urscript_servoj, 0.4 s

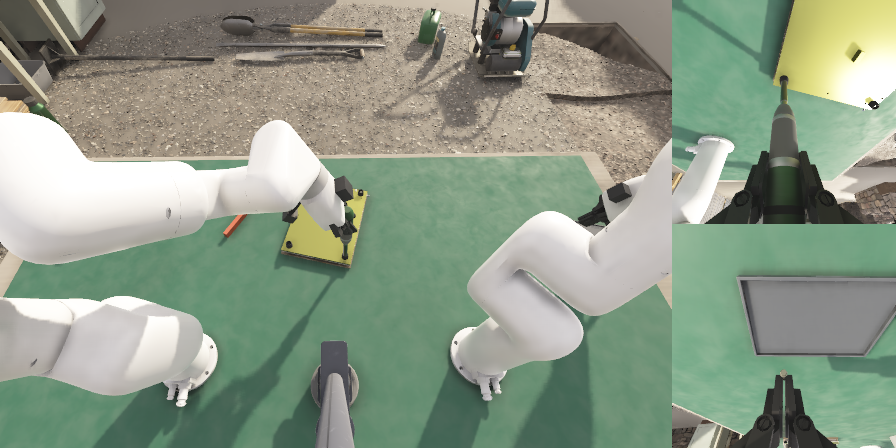R joints -54 26 -1 109 19 62 37, 387 -692 71, 9 36 -93, -97 24 0, 2. L joints 17 -19 33 145 47 38 108, 308 -30 199, 2 -46 -89, 100 4 0, 30. Camera -90 -1 795, 55 -1 -84, -2 -100 0
servoj([-0.9344, 0.4535, -0.0215, 1.8981, 0.3389, 1.0735, 0.6532]) # right
rq_move(249) # right
servoj([0.2916, -0.3361, 0.5793, 2.5330, 0.8171, 0.6553, 1.8811]) # left
rq_move(170) # left

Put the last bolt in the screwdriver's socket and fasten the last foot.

rq_move(255) # right
servoj([0.2802, -0.3763, 0.5619, 2.5001, 0.7859, 0.7291, 1.9137]) # left
rq_move(254) # left
